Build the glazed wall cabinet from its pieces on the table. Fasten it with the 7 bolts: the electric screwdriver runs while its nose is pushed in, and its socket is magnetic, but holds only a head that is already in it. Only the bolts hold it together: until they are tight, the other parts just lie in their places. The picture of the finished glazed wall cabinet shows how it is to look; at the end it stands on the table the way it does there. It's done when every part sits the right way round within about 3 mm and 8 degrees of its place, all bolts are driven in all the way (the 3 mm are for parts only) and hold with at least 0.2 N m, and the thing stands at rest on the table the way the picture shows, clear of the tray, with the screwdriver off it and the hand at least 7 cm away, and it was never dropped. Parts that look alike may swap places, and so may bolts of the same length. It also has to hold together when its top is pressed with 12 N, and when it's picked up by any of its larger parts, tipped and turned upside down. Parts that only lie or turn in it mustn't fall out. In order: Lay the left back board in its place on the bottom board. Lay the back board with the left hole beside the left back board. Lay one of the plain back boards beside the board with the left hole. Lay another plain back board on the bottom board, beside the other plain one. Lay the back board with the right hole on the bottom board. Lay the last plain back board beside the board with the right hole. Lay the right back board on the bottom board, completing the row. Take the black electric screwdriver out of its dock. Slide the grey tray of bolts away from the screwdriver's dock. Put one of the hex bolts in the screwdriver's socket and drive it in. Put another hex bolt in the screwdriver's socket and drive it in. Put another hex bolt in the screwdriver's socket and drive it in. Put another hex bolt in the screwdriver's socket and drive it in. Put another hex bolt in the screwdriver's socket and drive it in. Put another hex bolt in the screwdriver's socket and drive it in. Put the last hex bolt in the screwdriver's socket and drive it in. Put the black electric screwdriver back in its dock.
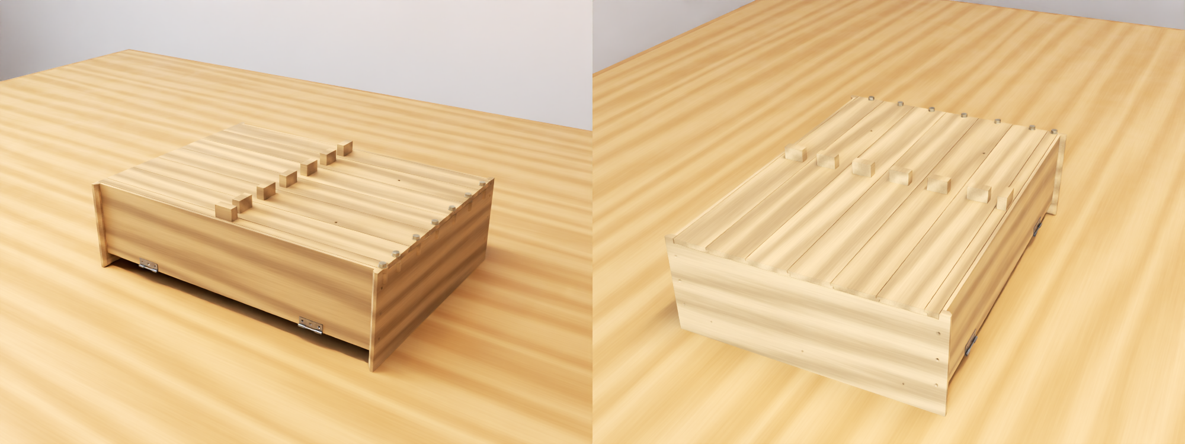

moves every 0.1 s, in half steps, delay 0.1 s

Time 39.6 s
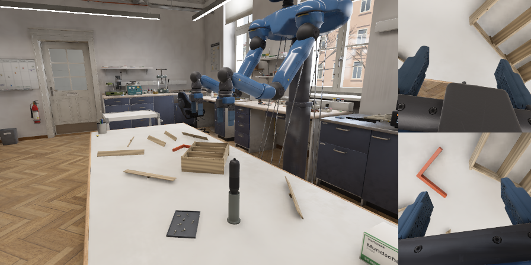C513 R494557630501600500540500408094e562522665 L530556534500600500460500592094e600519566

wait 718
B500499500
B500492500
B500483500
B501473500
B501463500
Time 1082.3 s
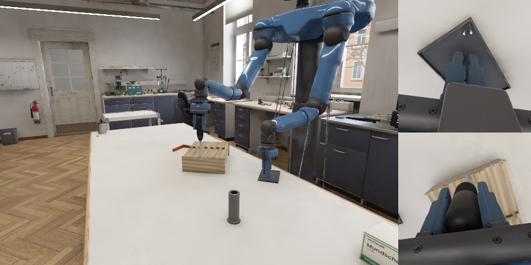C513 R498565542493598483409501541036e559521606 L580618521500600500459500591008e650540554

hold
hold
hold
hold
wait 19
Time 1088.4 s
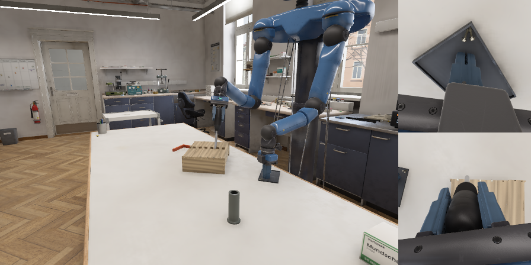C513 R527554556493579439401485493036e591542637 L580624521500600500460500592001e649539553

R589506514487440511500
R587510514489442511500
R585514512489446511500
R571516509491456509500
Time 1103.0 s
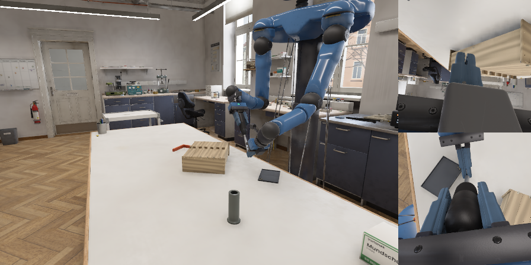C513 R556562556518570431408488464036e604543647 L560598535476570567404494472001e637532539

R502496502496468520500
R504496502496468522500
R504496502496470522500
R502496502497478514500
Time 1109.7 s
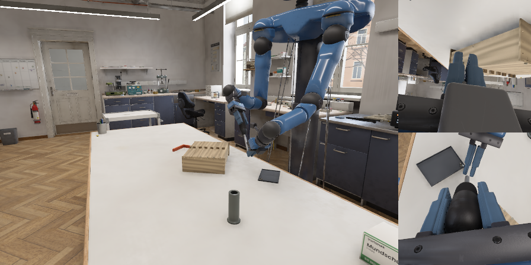C513 R557561557525572435427470439036e601543645 L561595532477570567404493474007e637532538

R500494502 L517490471481526510500
R495482510500502500500 L514506477472540515500
R483470512504508500500 L514522483466550519503
R454468502510522497500 L514526483462554520503
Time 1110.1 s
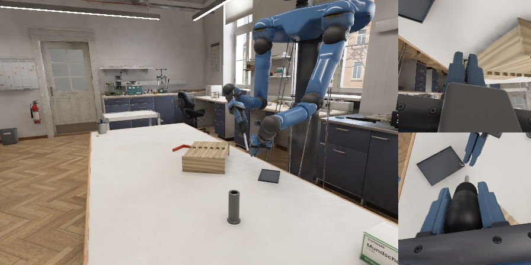C513 R555558558523573435425471440036e600543644 L564596527486581558402480504007e637532538

R427472489517534492500 L514526483462556520503
R411476482521540490500 L510524481462554520503
R404480479523542492500 L508524479462554520496
R403482481523544492500 L510524479462554520500
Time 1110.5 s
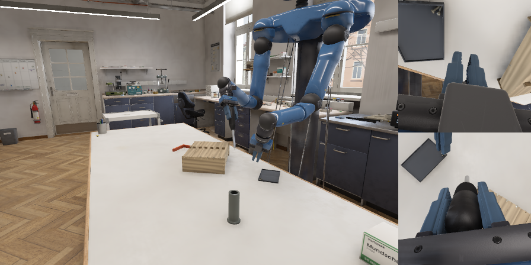C513 R537553555510581443410484461036e587541634 L567601522492593537417473549010e639534543

R405484483523544492500 L508522481462554520490
R409488483523544492500 L508520483462554520500
R409490481523546492500 L508520481462554520500
R409494481523546492500 L506520480462554520500
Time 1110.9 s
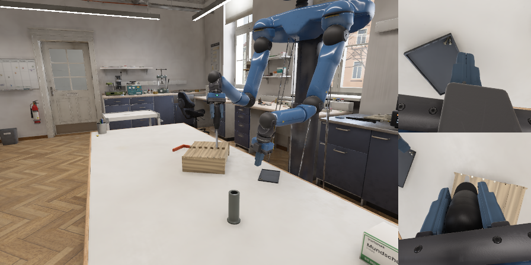C513 R516551551499590457400495491036e572534621 L568606518487598513449482584000e645538549

R409498483523544492500 L504522482464550521500
R411504486523544490500 L503526486470542517500
R417508488523542492500 L503532490479530512500
R431516487519534494500 L503536494487516507500
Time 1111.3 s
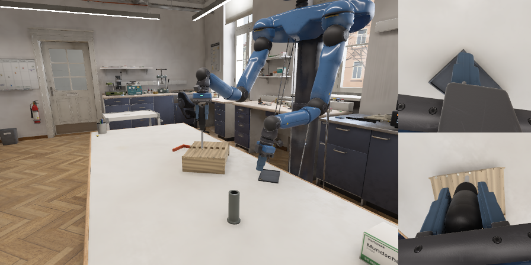C513 R497552547495597475403501524036e558523610 L569612514476597497480498598000e652540553

R453522489512524497500 L502534498
R478524496506512499500 L502518502
R498522500502504500500
R504512502
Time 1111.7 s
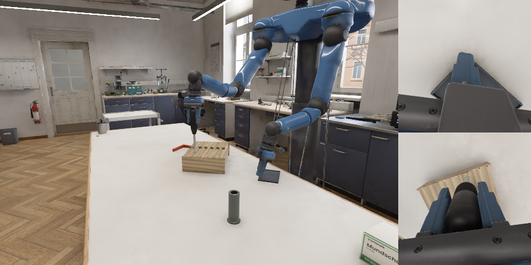C513 R490558546494598482406501535036e554518606 L569617514475597496483500598000e653540553

L502498500
hold
R502498500
hold
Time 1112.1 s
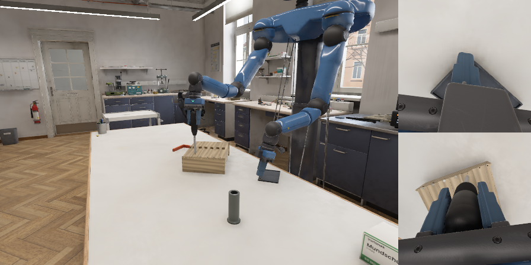C513 R490558546494598482406501535036e554518607 L569617514475597496482500598000e653540553

hold
hold
hold
hold
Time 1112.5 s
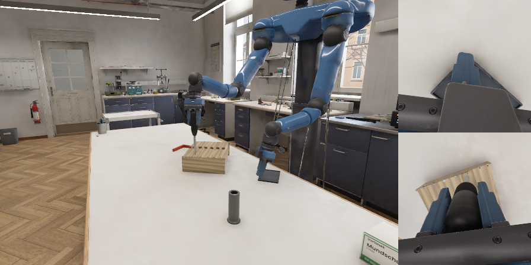C513 R490559546494598482406501535036e554518607 L569617514475597496482500598000e652540553

hold
hold
hold
hold
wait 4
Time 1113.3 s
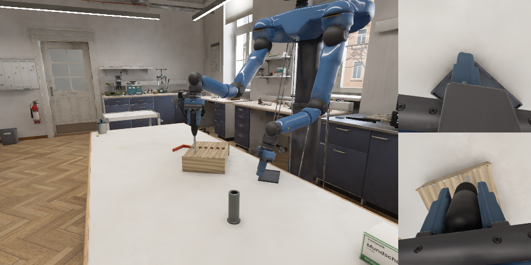C513 R490559546494598482406501535036e554518607 L569617514475597496482500598000e652540553

hold
hold
hold
hold
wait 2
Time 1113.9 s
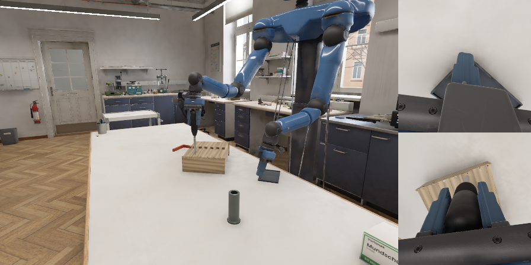C513 R490559546494598482406501535036e554518607 L569617514475597496482500598000e652540553

hold
hold
hold
hold
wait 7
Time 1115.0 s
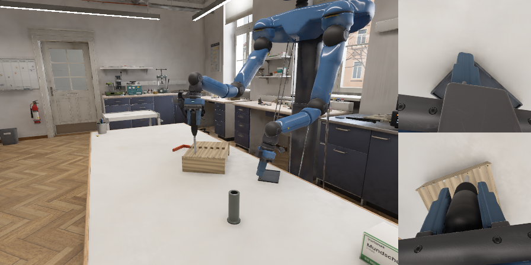C513 R490559546494598482406501535036e554518607 L569617514475597496482500598000e652540553

hold
hold
hold
hold
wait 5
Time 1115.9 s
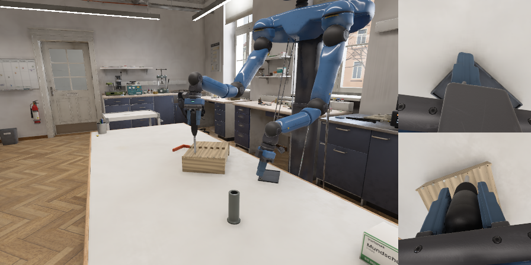C513 R490559546494598482406501535036e554518607 L569617514475597496482500598000e652540553

hold
hold
hold
hold
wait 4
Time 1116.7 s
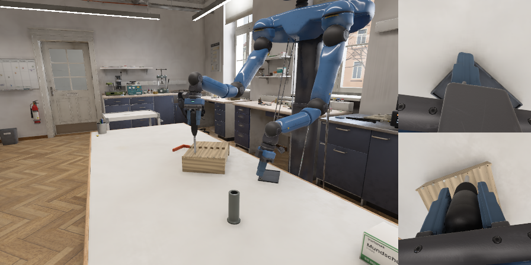C513 R490559546494598482406501535036e554518607 L569617514475597496482500598000e652540553

hold
hold
hold
hold
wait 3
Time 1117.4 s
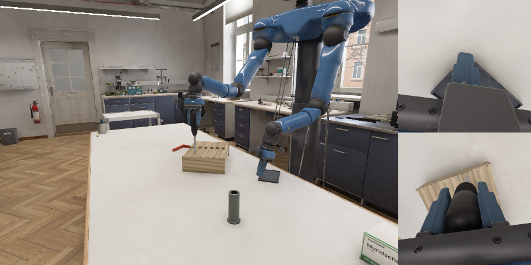C513 R490559546494598482406501535036e554518607 L569617514475597496482500598000e652540553

hold
hold
hold
hold
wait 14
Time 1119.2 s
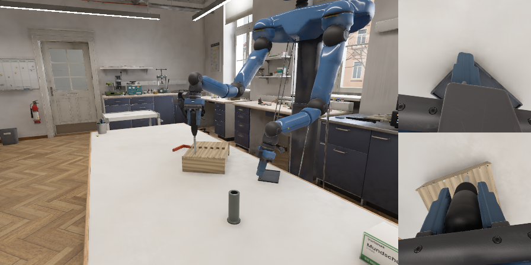C513 R490559546494598482406501535036e554518607 L569617514475597496482500598000e652540553

hold
hold
hold
hold
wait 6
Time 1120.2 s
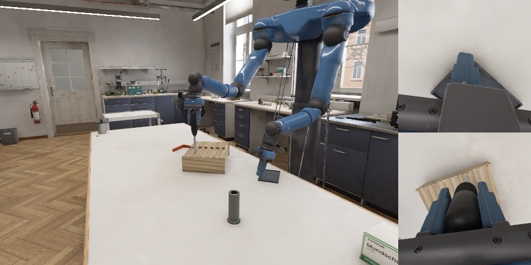C513 R490559546494598482406501535036e554518607 L569617514475597496482500598000e652540553

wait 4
R500498500
R496500498
R495502493
R497502492
R499502494
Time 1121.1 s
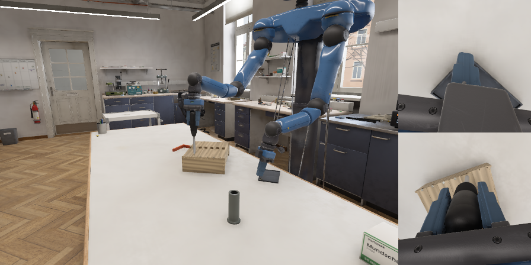C513 R489560545494598482406501535036e554517606 L569617514475597496482500598000e652540553

R502502496
R502500498
R502500500
R502500500
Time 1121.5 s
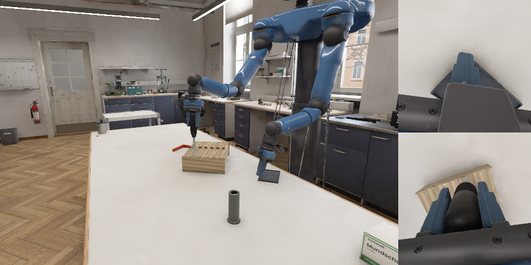C513 R489561544494598482406501535036e554517605 L569617514475597496482500598000e652540553

R502502500
hold
R502502500
hold
hold
